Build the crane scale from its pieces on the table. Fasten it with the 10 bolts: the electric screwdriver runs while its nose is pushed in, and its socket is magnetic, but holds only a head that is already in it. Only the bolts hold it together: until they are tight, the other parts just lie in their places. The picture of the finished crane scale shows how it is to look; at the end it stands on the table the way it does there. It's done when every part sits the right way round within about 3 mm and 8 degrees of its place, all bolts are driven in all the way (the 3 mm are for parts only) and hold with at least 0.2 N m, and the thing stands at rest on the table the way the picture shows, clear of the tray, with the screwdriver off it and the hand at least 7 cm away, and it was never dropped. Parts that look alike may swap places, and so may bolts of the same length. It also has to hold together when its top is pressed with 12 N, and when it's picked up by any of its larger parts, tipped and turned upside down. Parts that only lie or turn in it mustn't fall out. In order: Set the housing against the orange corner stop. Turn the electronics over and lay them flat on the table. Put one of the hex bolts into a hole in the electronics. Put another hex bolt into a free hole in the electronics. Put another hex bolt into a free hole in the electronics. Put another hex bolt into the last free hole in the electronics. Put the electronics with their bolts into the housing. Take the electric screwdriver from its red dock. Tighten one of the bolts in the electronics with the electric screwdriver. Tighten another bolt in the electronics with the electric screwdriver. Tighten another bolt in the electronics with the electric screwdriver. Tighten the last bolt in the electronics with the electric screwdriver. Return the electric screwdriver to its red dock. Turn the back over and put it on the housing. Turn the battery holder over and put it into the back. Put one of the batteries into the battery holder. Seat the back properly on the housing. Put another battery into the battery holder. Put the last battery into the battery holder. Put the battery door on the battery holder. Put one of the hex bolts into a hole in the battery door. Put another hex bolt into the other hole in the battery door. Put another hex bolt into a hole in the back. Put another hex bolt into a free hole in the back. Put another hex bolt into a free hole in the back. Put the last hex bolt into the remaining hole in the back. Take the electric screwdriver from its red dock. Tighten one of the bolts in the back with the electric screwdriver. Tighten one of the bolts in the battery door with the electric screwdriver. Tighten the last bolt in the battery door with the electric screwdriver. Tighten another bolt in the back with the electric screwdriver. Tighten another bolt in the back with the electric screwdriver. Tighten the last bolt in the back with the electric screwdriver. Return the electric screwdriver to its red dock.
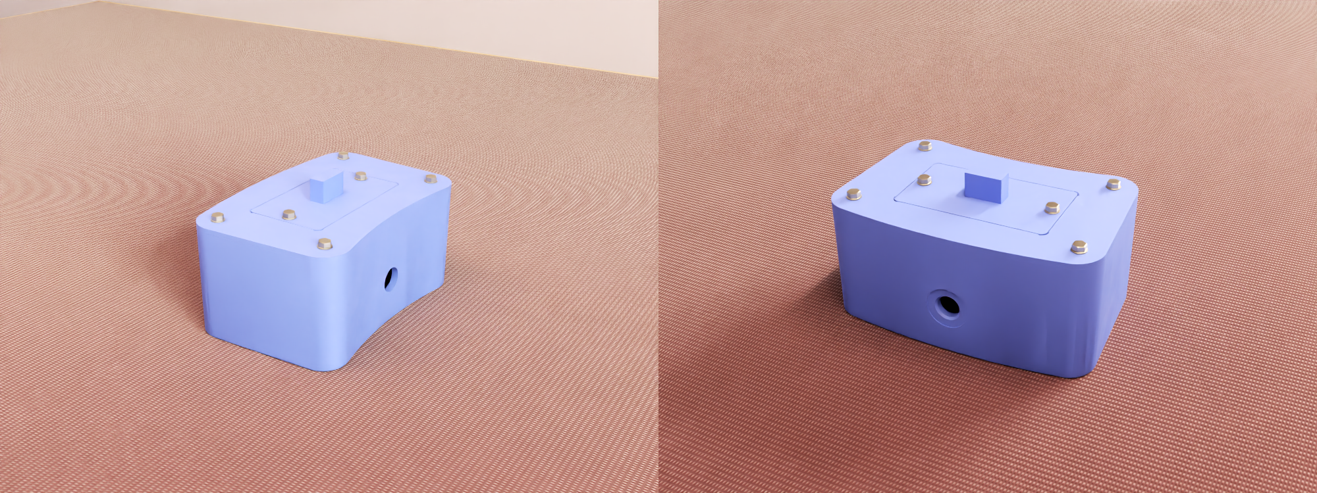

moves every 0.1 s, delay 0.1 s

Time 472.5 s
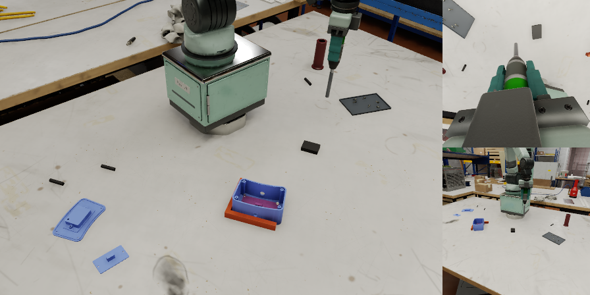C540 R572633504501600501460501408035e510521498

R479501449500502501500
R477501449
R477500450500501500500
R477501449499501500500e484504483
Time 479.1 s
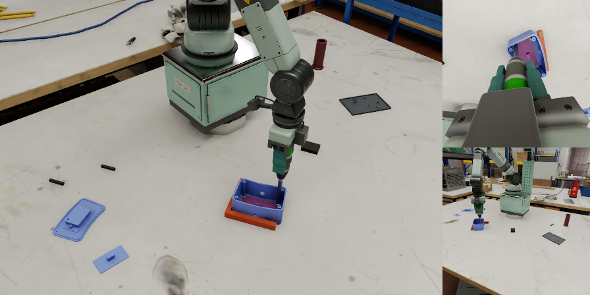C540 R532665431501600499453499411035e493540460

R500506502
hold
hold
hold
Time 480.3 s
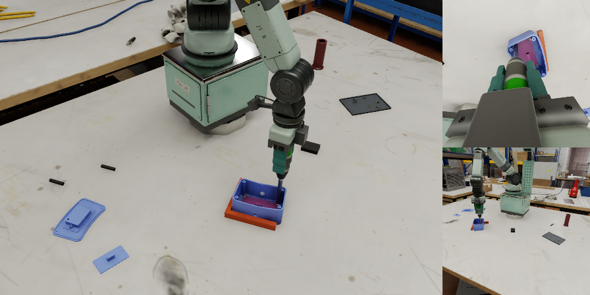C540 R532665431501600499453499411035e493540461

R500500502
R500499502
R500499502
R500500502
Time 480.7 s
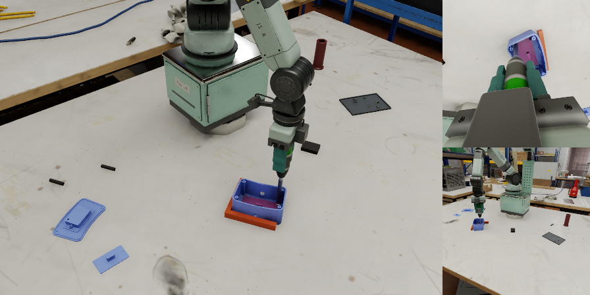C540 R532664431501600499454499411035e492540461

R500500502
R499500500501500500500
R498500498
R499500497
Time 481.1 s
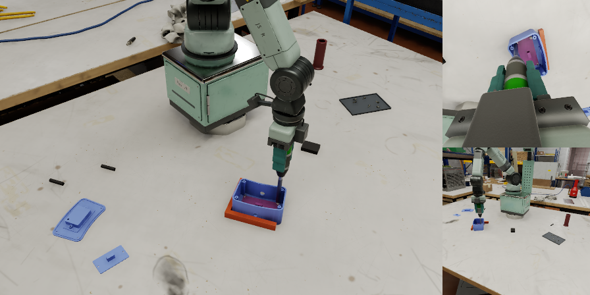C540 R532664431501600500454500411035e492540461

R501501498
R502501500
hold
R500500502
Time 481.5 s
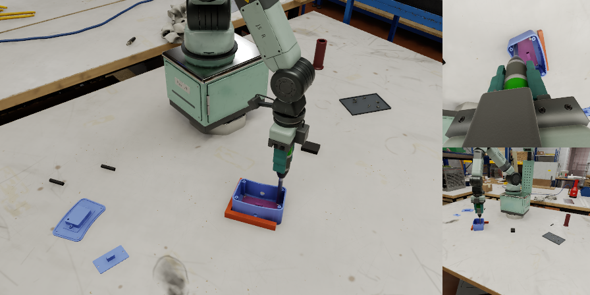C540 R532664431500600499453500411035e492540461

R500500503
R499500502
hold
R499501499
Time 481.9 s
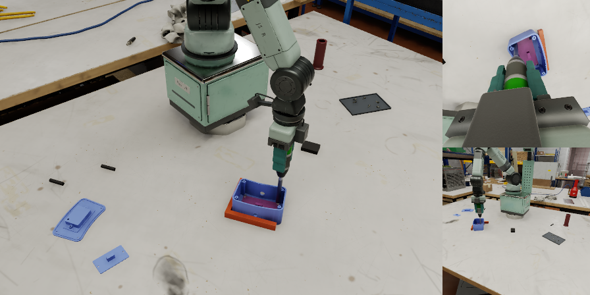C540 R532664431501600499454499411035e492540461

hold
R499500500
R499499501
R500500501
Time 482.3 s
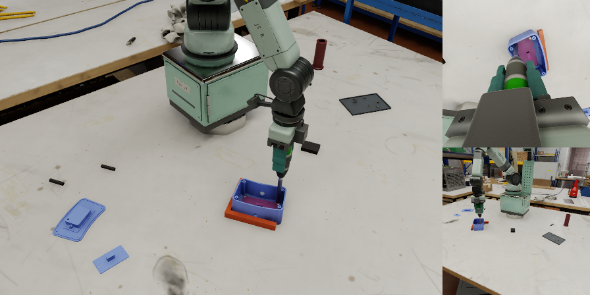C540 R531664431501600499454500411035e492540461

hold
R500502501
R499503501
R499504501
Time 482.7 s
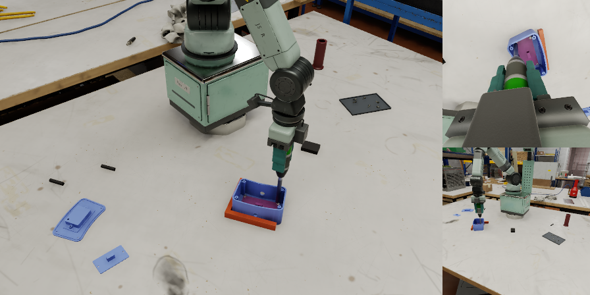C540 R532664431501600499453500411035e492540461

R500505500
hold
R500504500
R500504501
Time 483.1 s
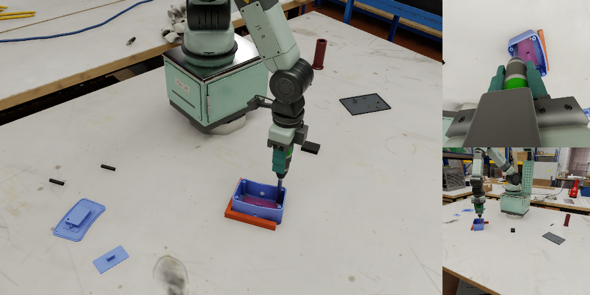C540 R532665431501600499453500412035e492540461

R500504501
R500504501
R500505501
hold
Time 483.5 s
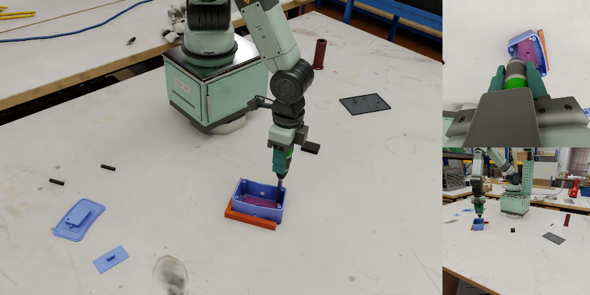C540 R532665431501600499453500412035e493540460

R499506502
hold
hold
hold
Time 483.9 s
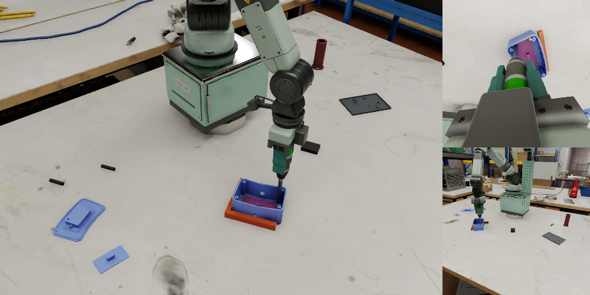C540 R532665431501600499453499412035e493540460

hold
hold
hold
hold
